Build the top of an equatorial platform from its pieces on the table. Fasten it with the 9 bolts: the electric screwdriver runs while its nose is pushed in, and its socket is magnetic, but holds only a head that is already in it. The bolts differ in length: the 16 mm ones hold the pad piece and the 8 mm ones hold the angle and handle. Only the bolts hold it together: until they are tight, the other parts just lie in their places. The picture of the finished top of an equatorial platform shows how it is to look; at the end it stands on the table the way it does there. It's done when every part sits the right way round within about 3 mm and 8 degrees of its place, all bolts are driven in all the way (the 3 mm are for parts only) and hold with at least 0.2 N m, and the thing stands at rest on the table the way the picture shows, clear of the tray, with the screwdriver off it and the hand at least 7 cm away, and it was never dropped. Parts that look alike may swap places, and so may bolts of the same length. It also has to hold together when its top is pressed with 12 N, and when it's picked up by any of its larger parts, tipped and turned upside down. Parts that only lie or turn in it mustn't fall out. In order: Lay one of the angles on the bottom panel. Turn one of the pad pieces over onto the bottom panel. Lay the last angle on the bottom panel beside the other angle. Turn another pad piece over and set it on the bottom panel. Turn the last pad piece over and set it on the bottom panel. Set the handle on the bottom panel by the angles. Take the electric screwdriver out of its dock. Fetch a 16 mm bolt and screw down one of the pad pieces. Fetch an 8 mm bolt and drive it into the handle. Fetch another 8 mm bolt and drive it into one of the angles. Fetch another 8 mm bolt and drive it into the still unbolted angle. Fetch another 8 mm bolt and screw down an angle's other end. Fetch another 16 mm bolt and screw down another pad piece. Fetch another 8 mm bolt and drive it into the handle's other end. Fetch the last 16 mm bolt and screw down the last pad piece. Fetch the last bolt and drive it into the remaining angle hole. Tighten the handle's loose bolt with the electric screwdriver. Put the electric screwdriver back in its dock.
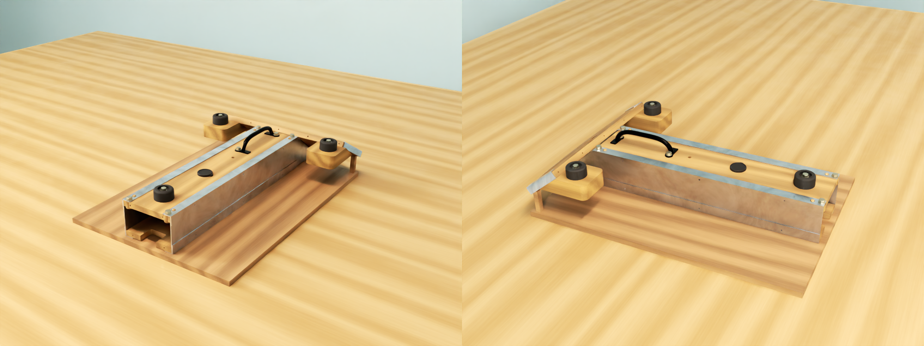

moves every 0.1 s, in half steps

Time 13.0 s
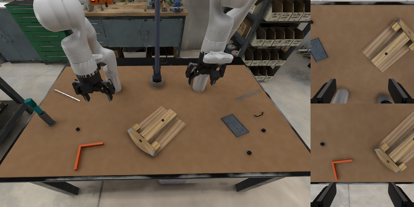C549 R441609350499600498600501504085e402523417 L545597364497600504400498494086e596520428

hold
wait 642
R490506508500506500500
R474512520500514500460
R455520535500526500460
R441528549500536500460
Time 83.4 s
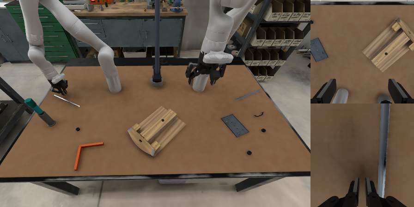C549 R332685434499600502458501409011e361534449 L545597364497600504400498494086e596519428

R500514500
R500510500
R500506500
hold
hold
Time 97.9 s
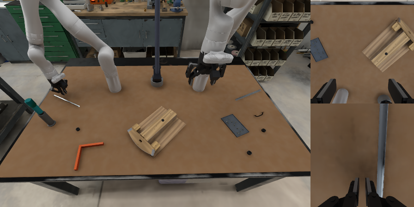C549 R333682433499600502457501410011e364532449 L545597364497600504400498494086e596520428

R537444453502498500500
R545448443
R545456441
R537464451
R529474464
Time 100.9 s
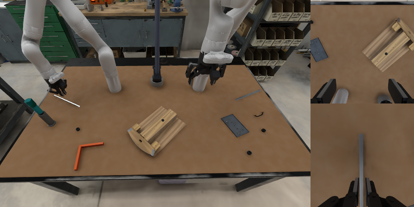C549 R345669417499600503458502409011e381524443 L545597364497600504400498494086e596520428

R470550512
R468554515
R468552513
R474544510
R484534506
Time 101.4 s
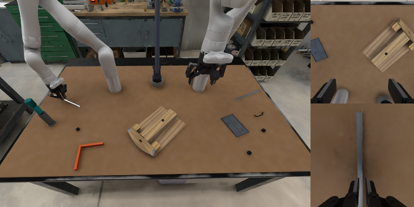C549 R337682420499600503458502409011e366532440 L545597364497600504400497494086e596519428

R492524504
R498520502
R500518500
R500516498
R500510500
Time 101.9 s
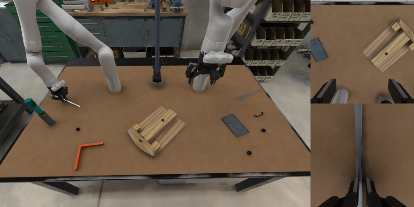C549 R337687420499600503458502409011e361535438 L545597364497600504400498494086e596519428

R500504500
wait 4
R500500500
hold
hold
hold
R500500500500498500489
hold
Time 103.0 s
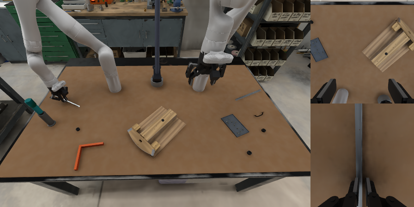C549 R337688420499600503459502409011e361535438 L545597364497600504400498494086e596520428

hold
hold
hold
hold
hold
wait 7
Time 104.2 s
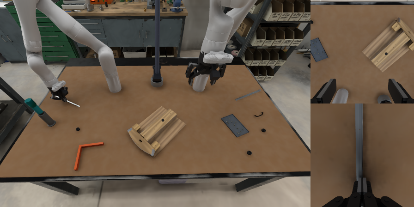C549 R337688420499600503459502409000e361535438 L545597364497600504400498494086e596520428

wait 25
R500496500 L498500500500498500500
R502480500 L490506496502490504500
R504460498 L480514492504482508500
R516444492498494498500 L468524491506470512500
R536440483496486496500 L454528489510458516460
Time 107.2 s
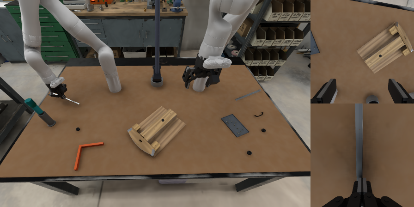C549 R339678419499600502462501408000e367531441 L540601362490599506403492477086e596520425

R562452469496476494500 L448532487514452518460
R581470459494468492500 L446532483514450518460
R593480455494464492500 L442534483516448520460
R595484452492464492500 L444536485520448518472
R597486452492462492500 L446536485522450518500
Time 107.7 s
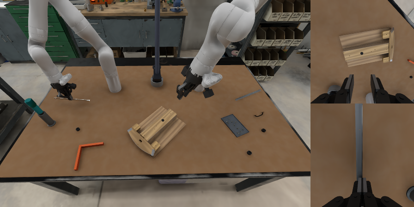C549 R361671408505600497491498400000e379524444 L527610356470594513427486434020e596525414

R597488452490462494500 L446532485522450518500
R597488452490464494500e526490496 L446534485524450516500
R597486450488464494500 L444534485526452514500
R595484450488464492500 L444536485530454514500
R595486450488464494500 L446534483530454514500
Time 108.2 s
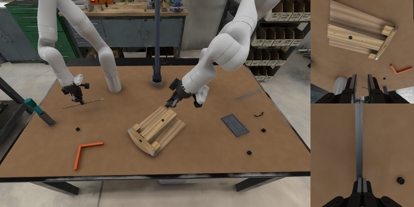C549 R387667395512599491524488404000e386522443 L514620351451585518464500407020e594531402

R595486450488462494500 L446534483532454511500
R597486452488462494500 L446532483534456511500
R595486450486464494500 L446534483536458511500
R597486450486464494500 L446534483536458509500
R597488450486464496500 L444534483538460509500
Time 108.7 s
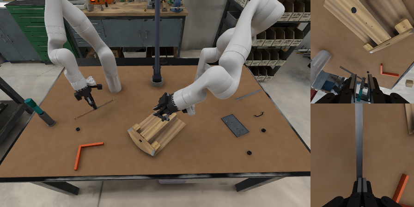C549 R412663383519597485554477419000e388521439 L501631346436574522502530405020e592540389

R597488450484464496500 L444534483540462509500
R597486448484466496500 L446534483542464507500
R597484450484466496500 L446532483544464507500
R597484450484464498500 L446536485546466507500
R595486452482464498500 L446536483546468507500
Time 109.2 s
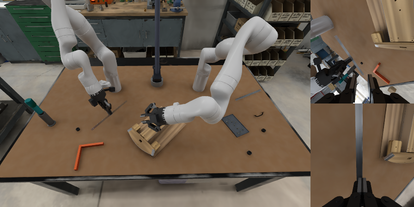C549 R438660370526594479576466445000e390523429 L488642343424559527527566430020e588554375

R587486455484470498500e523504458 L446534483548470505500
R575488465486474498500 L446532483548472503500
R554492473490480500500 L444534485548474503500
R536496483492488500500 L442534489546478505500
R520496488494492498500 L440534501534484503500
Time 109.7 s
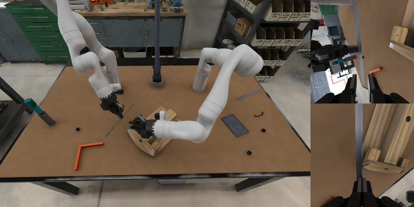C549 R453658362531592475585462464000e395524420 L473652341416544531536589472020e582572363

R512496494 L442528509520490502500
R506498496 L452518515
L468516511
L482506506
L488504506
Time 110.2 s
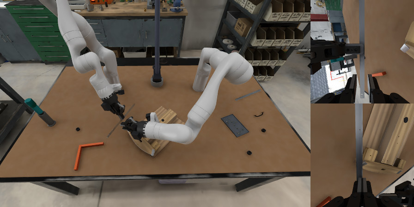C549 R454657362532591475585461465000e395524419 L464657344415542531537590478020e575578361

L496502502500498500500
hold
L500500500
hold
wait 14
L496502502
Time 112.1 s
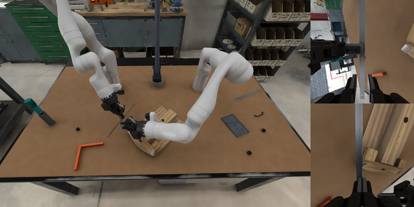C549 R454657362532591475585461465000e395524419 L463657344415542531537590478020e575578361

L484508508
L476512512502502502500
L476512512
L482510506
L482506508
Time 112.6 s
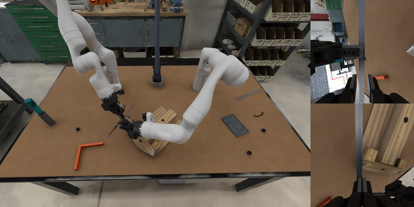C549 R454657362532591475585461465000e395524419 L459659346414541531536591479020e572581360

L484506508
L490506504
L492504502
hold
hold
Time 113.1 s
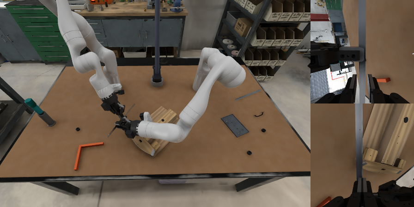C549 R454657362532591475585461465000e395524419 L456660348414541532536591479020e570582360

hold
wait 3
L500498500500500500489
hold
hold
L500500500
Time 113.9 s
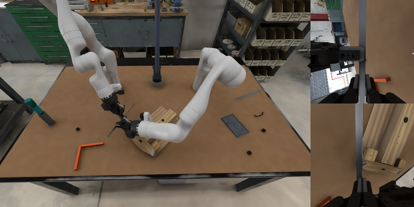C549 R454657362532591475585461465000e395524419 L456660348414541531536591479010e570582360

L500500500500500500497
hold
hold
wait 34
R500500500500500500514
R500500500500500500504
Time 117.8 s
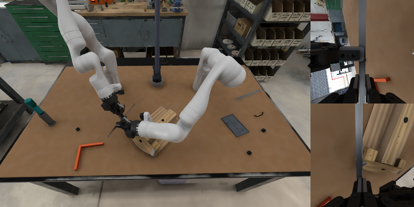C549 R454657362532591475585461465011e395524419 L456660348414541531536591479010e570582360

hold
hold
hold
hold
R496494500
R490478504
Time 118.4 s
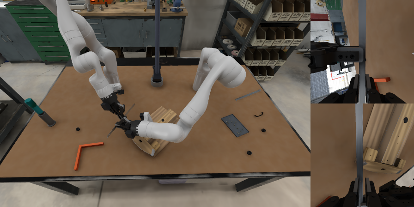C549 R454656362532591475585461465010e395524420 L456660348414541531536591479010e570582360

R478464508500500502500
R460462511502500504500
R438472509506500506523 L506500500498502496500
R418494503508502510500 L520504502494502490500
R406514499510502512500 L538506501486502480500
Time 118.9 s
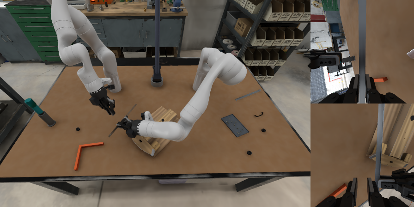C549 R439650364526594478587468463029e392521432 L459661348417546531540588476010e570579361

R402524498512504512500 L560510503478504468500
R400528498512504514500 L574510505471508458500
R400528498512504514500 L584512507469510452500
R398526498512504516500 L588512507469510450500
R398526494512504516500 L590512507469510450500
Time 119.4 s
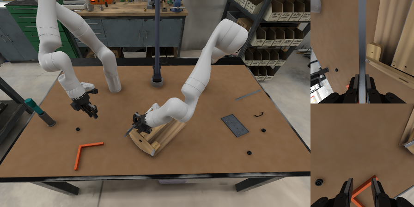C549 R412657363514598488589482458033e385525428 L480662348443580519566558452010e565555377

R400526494510504516500e486514472 L590512507469512448500
R398528496510504516500 L592514507471514446500
R400528496510502516500 L590512507473514448500
R404530496510502516500 L586512505475514450500
R418536497510502514500 L572516503479512454500
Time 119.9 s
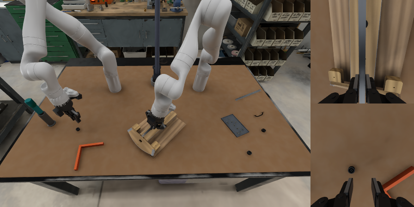C549 R386664362502600497589497454033e378530421 L503662349484599501575513435010e553541396

R442546499506502510500 L552526503485508466500
R468550501504502506500 L534538503490506478500
R488542498 L516538502
R498530498 L504532504498502494500
R500518500 L500520500
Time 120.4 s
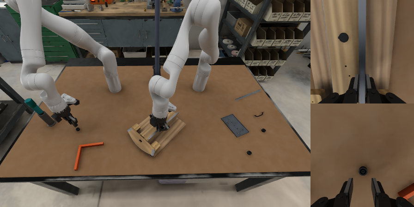C549 R380675362499600499588501453033e374535413 L508670350497600495573499432010e545543399

R502510500 L498514502
R500504500
hold
L500500500
hold
R500500500
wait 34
L498502500
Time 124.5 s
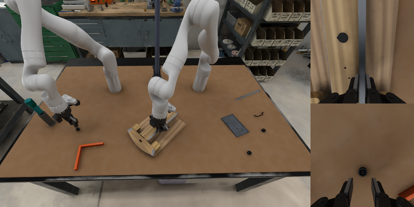C549 R380676362498600499589501453033e374536412 L508671350498600495573498432010e544543399

L496506498500498502500
L492508498
L494508500
L494506502
L496506502
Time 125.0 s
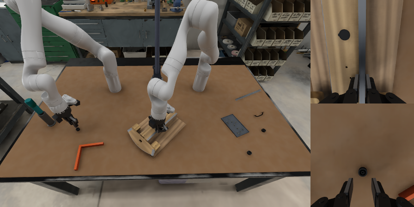C549 R380676362498600499589501453033e374536412 L507673350497600495574499433010e543544398

L498504502
hold
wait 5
L500500500500500500510
hold
hold
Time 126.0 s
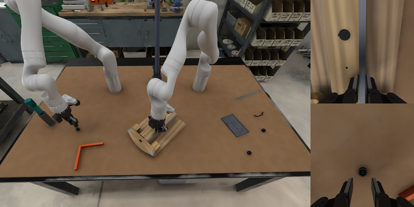C549 R380676362498600499589501453033e374536412 L507673350497600495574499432021e543545398

hold
L500500500
hold
L500498500
L500488500
L500474498
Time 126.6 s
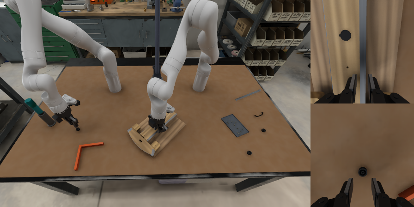C549 R380676362498600499589501453033e374536412 L507672350497600495574499432020e543544398

L500468498
L500472500
L500484500
hold
hold
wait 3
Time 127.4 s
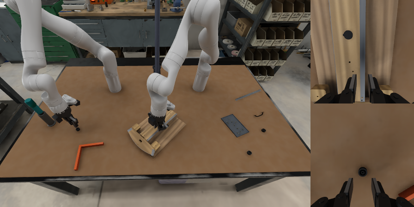C549 R380676362498600499589501453033e374536412 L507667350497600495574499433020e544542400

hold
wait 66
R500506500
R500520500
R502530500
R502530500
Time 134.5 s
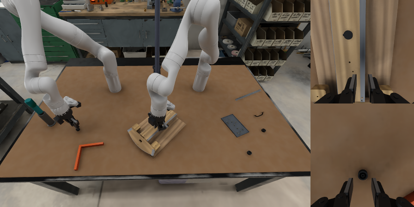C549 R380680362498600499588501453033e373538409 L507667350497600495574499433020e544542400

R502524498
R500520500500500502500
R500516498
R500516500
R500514500
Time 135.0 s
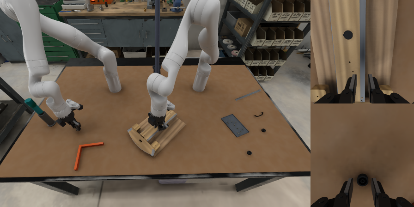C549 R380685362498600499589502454033e372540405 L507667350497600495574499433020e544542400

R502512500
R500508500
hold
hold
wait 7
R500500500500500500485
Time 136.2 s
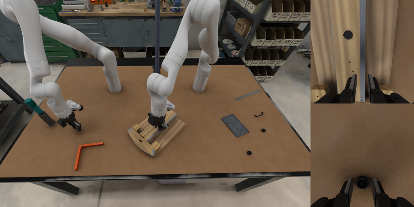C549 R380686362497600499589502454033e372541404 L507667350497600495574499433020e544542400

hold
hold
hold
hold
R500500500500500500496
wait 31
R500498500 L500498500
R502482500 L500482500500498502500
R504462498500502498500 L502464500500494504500
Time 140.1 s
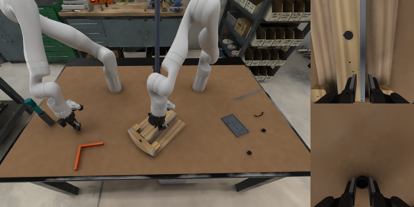C549 R381685362498600499589502454021e372541405 L507666350497600495574499433020e545541401

R518444496502510494500 L508464496498482512500
R536440493504518488500 L514478494498466522511
R560452487506530480500 L518490492500456528500
R580472485512540472500e492508494 L518492492503454532500
R592484483515546468500 L520496492505454534500
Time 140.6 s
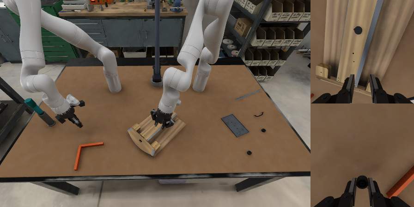C549 R392673359511599503576493436021e373537410 L511661350480598492589515458032e557534403

R596488480517546468500 L520494490507454534500
R596490480519546468500 L518494492509456534500
R596488480521546468500 L520496492513456536500
R594488480525544468500 L520496492515458536500e586504475
R596488480528542470500 L520496492517460538500
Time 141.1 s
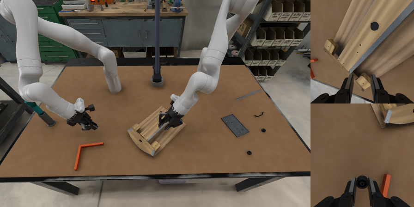C549 R417669354540591510541492409021e370543403 L516661349455588486589545498031e577532400

R596488480532542469500 L518496492519460538500
R596488480534542469500 L522496492523462538500
R594488480536538471500 L518494492525464540500
R592486483538536473500 L520496492525466540500
R594486483540534473500 L518494492527468540500e605554464
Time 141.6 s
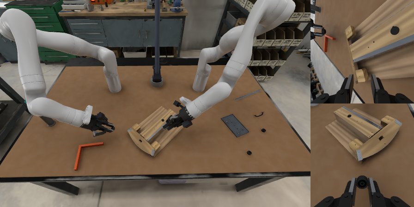C549 R442665349565574517506517402021e369554391 L521661349434573483564567537031e604540391

R594486480540534473500 L518494492529468542500
R594486481544530473500 L518494492531472542500
R594486481546528473500 L520496492533474541500
R594488481546526473500e511562446 L520494490535476541500
R594488483548524475500 L520496492535478539500
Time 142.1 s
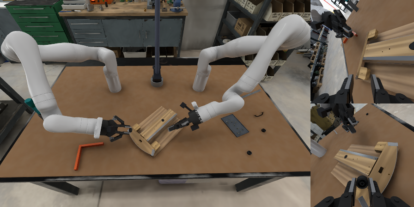C549 R467661344585548521490555417021e371568377 L524660348416551481525568569031e627556384

R592488481550520475500 L520494492535482539500
R592488481550518475500 L518496494537484541500
R592486481550516475500 L520496494539486541500
R592486483552512477500 L518496494539490541500
R582488485548508479500 L520494492537492541500
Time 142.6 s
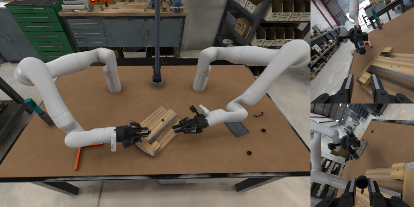C549 R492657338595518524495588453021e378587363 L529658347405524481493543590031e642576379

R570490487540506481500 L514496492537496539500
R550492489530504486500 L492498490531498532500
R534494493520502490500 L464498489520500524500
R518496494512502494500 L454496491510500514500
R512498498508502498500 L466498491
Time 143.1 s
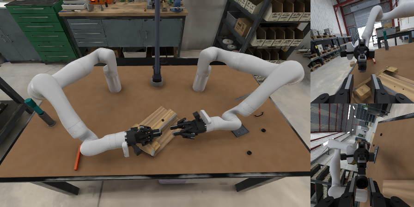C549 R504655336597501524505597477021e384599357 L524656344402504482483518597031e644593373

R506498498 L478498494
R502500500500500500500 L486500498
L492502500
hold
R500500500
